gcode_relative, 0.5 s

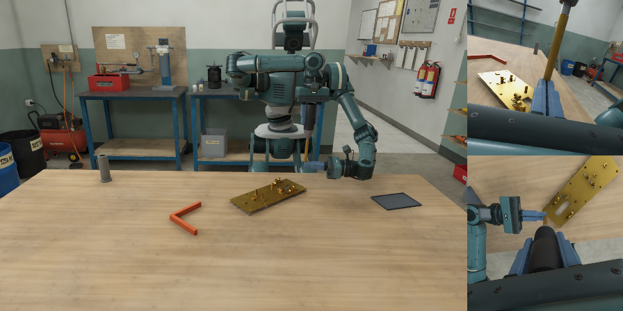R 487 0 1053, 2 0 -100, 5 -100 0, 37. L 489 8 880, -21 -98 1, -98 21 0, 1. Base. Camera 1585 -283 1347, -93 1 -37, 0 100 0

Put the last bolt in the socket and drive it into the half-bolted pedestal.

T1 G91 G1 X0.0 Y0.0 Z0.0 A0.0 B0.0 C0.0 S27.2
T2 G91 G1 X-0.5 Y2.2 Z-2.4 A4.6 B-0.9 C-0.2 S0.0
